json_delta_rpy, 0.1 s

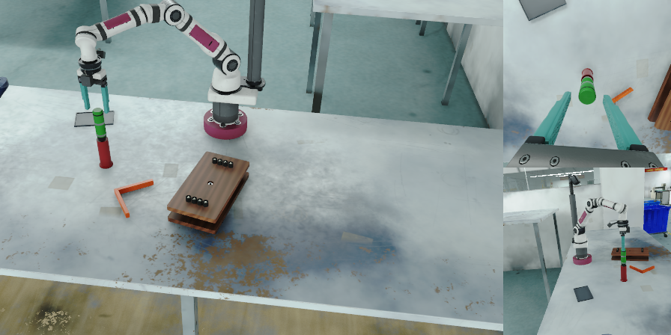R 304 -382 238, 1 0 -100, 17 99 0, 58. Camera 1758 244 1191, -79 -6 -62, -11 99 4

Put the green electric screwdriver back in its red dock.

{"arm": {"position": {"x": -0.2, "y": -0.1, "z": 5.5}}}
